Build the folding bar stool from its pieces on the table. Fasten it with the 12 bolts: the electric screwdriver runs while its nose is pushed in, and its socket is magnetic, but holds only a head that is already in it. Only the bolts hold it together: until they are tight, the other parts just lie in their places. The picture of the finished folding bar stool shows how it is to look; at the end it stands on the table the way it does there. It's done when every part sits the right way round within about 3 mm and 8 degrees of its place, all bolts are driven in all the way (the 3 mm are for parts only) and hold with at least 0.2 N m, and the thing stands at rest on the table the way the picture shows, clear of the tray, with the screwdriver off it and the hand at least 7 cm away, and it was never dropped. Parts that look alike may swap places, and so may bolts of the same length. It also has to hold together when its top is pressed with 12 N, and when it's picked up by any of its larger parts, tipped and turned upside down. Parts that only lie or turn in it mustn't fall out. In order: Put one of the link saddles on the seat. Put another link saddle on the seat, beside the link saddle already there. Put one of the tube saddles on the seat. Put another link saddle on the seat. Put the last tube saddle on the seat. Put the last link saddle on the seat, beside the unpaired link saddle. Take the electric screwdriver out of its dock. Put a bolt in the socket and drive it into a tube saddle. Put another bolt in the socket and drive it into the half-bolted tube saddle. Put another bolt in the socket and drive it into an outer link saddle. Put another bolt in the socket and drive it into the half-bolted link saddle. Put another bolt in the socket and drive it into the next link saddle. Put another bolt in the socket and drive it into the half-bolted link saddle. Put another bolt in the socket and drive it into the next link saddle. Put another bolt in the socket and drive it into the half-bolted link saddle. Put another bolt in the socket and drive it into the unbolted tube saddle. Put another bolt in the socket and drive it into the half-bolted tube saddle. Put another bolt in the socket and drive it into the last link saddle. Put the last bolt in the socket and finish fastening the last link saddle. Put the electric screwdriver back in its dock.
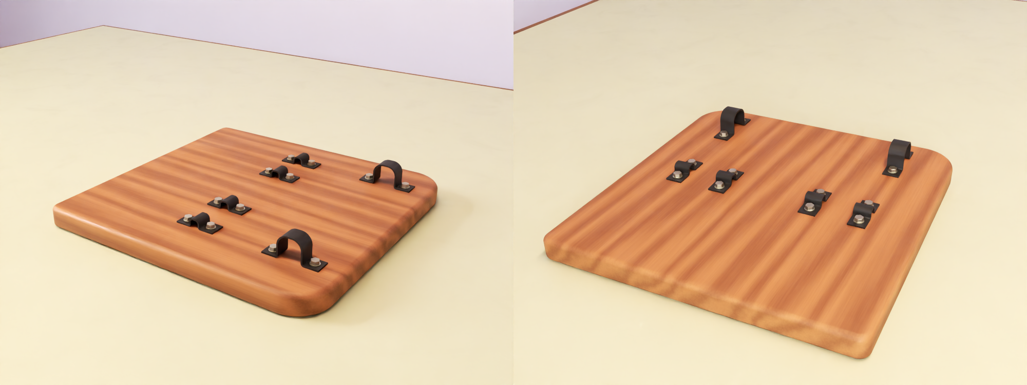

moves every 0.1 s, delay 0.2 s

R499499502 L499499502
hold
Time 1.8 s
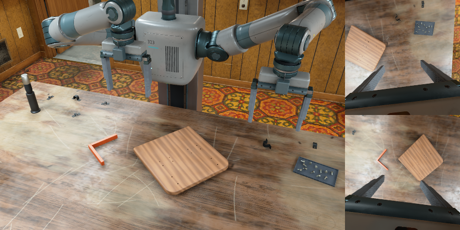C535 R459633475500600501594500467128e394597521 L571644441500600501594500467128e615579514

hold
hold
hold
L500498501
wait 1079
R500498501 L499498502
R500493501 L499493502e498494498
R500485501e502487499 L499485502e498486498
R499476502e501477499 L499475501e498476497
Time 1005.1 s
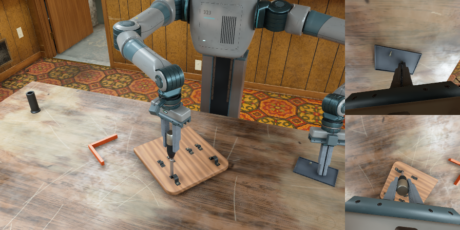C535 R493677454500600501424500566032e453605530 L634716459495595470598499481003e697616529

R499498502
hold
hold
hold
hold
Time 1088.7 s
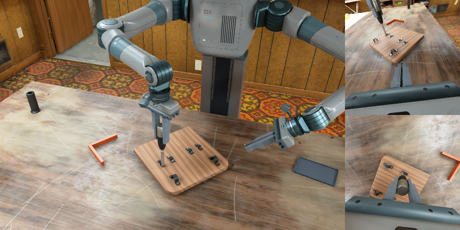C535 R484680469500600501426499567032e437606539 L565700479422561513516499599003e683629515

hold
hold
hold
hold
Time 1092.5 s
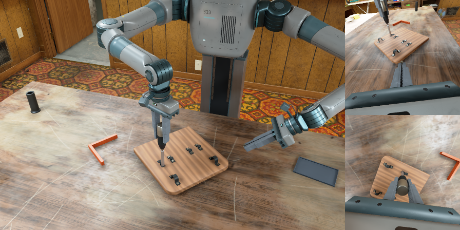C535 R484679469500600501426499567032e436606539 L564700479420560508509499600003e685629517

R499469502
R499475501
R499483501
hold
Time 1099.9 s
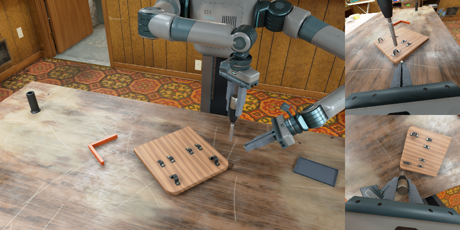C535 R551656477500600501440499580032e479590523 L564700479420559508509499600003e685628516

R517508505
hold
R503502503
hold
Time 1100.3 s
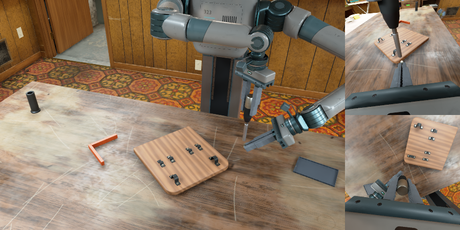C535 R562658479500600500442499582032e489591522 L564700479420559508509499600003e685628516

hold
hold
hold
hold
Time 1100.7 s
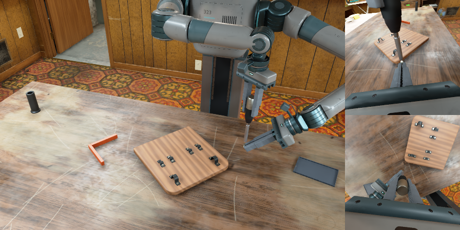C535 R563659479500600500442500582032e489591522 L564700479420559508509499600003e685628516

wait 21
R499499501
R499503501
R499507501
R499509501
R500508501
R500506501
R500503502
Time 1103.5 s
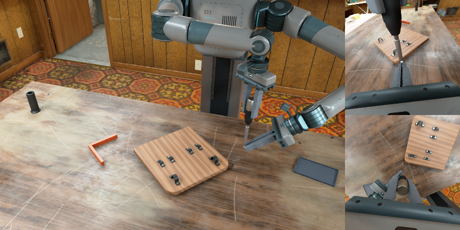C535 R563661479500600500442500582032e489592522 L564700479420560508509499600003e685628516

R499501502
hold
R499500502
R499500502
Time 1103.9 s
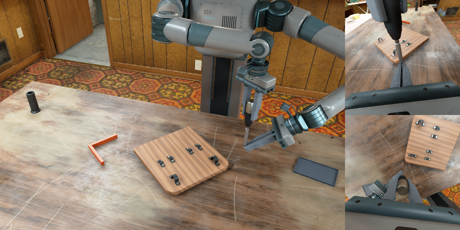C535 R563663479500600500442500582032e489594522 L564700479420560508509499600003e685628516

hold
hold
R499500502500497500500
R499500502500494500500
R499500502500492500500
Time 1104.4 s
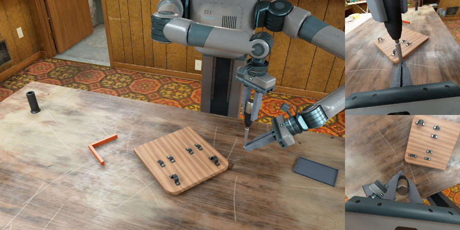C535 R563663479500600500442500582032e489594522 L564700479420560508509499600003e685628516

R499500502500491500500
hold
R499498501500496500500 L500499501500499500500
hold
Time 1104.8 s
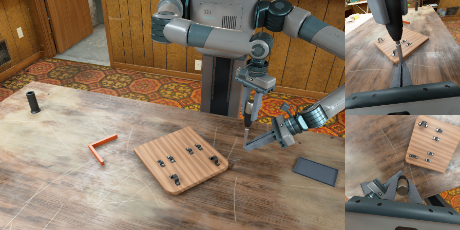C535 R563663479500600500436500577032e489594522 L564700479420560508509499600003e685628516

hold
hold
hold
hold
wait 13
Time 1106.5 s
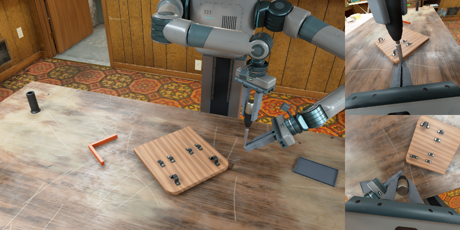C535 R563663479500600500434500575032e489594522 L564700479420559507508499600003e685628517

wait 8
L499499502499500500514
L499499502499500500506
R500498502
L499499501500500500500
hold
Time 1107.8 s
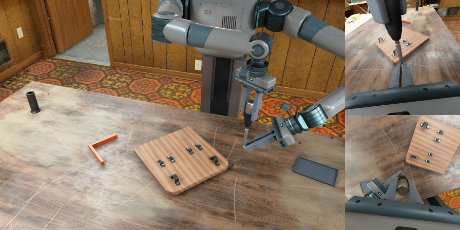C535 R563663479500600500434499575032e489594522 L564700479420559507508499600007e685628517

hold
R498495501
R495486501
R487479501
R469479500
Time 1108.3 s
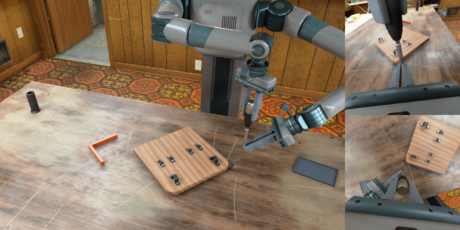C535 R563663479500600500434499575032e489594522 L564700479420559507508499600007e685628517

R451485498 L503499502500500500504
R435494496 L513499501
R428500494 L527499499500500500512
R426504495 L546496494
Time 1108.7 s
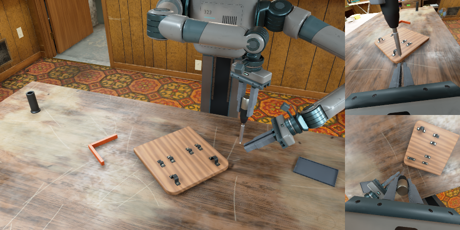C535 R556658479499600500434500575032e483591523 L564700479420559507508499600011e685628517

R427506496 L560492490500500500511
R427507497 L568489486
R426508498 L566487483500500500506
R425508498 L558488483
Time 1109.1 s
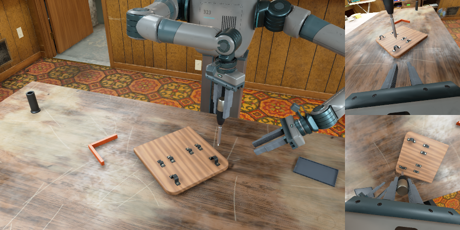C535 R535659477500600500434500575032e465592526 L575700477420559507508499600034e691627522

R424507498 L547489486
R424506497 L535491489
R426506497 L524493493
R430506498 L514495496
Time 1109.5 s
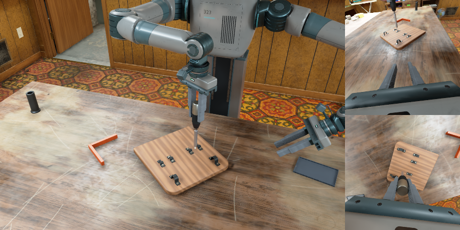C535 R513662476500600500434500575032e449594533 L594697472420559507508499600040e697623529

R438508499 L507497499
R449512500
R462515501
R476515501
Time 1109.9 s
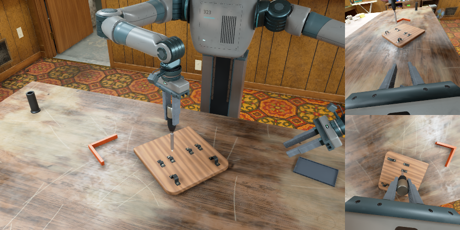C535 R491664475500600500434500575032e436596540 L600695470420559507508499600040e698621531

R487512501
R494507501
hold
hold
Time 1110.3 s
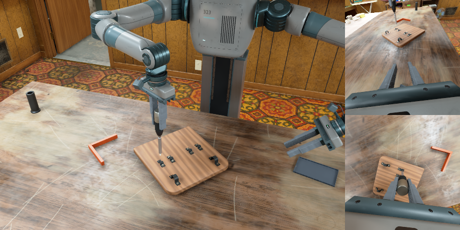C535 R482669475500600500434500575032e431599543 L600695470420559507508499600040e698621531

hold
hold
hold
hold
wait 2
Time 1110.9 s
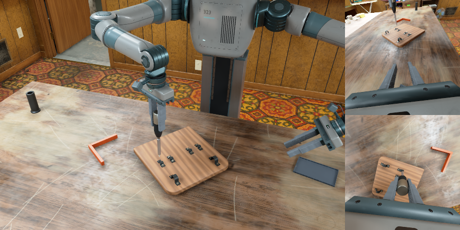C535 R481670475500600500434500575032e430600543 L600695470420559507508499600040e698621531

hold
hold
hold
hold
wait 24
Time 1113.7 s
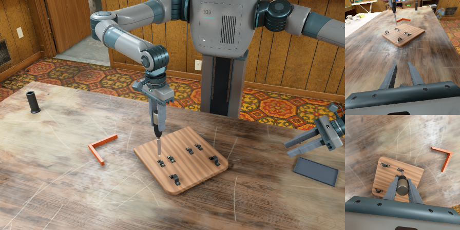C535 R481670475500600500434500575032e430600543 L600695470420559507508499600040e698621531

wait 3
R499503502
R499508501
R499512501
R500513501
R500511501
R500509501
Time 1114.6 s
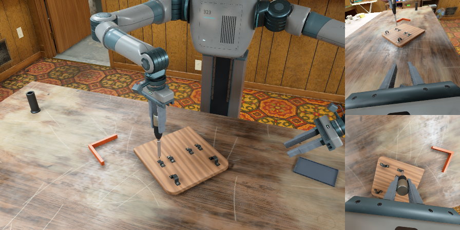C535 R481673475500600500434499575032e430601543 L600695470420559507508499600040e698621531

R499506501
hold
R499501501
hold
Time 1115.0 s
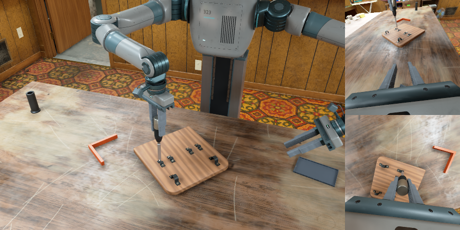C535 R481676474500600500434500575032e430603543 L600695470420559507508499600040e698621531

R499500501
hold
R499500502
hold
